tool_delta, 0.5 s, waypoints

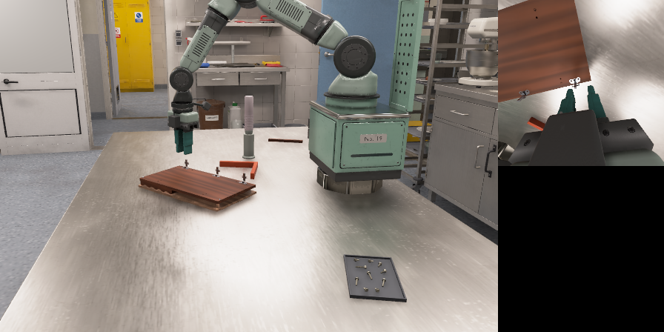R -206 356 1358, -1 100 1, -76 -1 65, 26. Camera 443, 0 29 96, 100 0 0

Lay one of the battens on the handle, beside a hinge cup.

R407606498501499564500
